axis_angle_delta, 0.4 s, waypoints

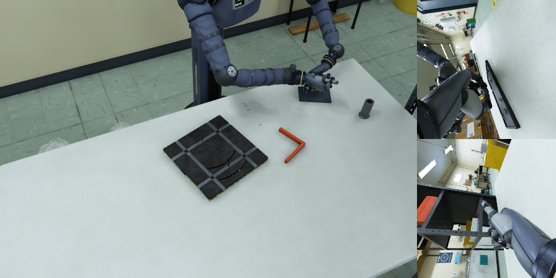R 561 160 198, 33 88 35, 92 -21 -34, 0, tips 65 95 80, 22 33 64, 5 30 59, -12 26 53, -28 40 71. L 476 162 27, 66 -56 -50, 64 76 0, 0, tips 18 -40 106, 20 -52 108, 7 -45 62, -11 -43 56, -22 -42 51. Base. Camera 1246 -1119 1369, -49 41 -77, 64 77 0

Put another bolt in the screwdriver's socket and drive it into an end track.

right position: -0.1 0.1 0.1; rotation: 0.79 0.49 -0.37 0.9; thumb: -0.1 0.1 0.0; index: 0.0 0.0 -0.2; middle: 0.0 0.2 0.0; ring: 0.1 0.1 -0.2; little: 0.0 0.0 -0.3
left position: 0.0 0.1 0.1; rotation: 0.62 0.78 0.00 2.7; thumb: 0.1 -0.6 -0.4; index: 0.1 0.6 -0.4; middle: 0.0 0.0 0.0; ring: 0.0 0.0 0.0; little: 0.1 0.0 0.1
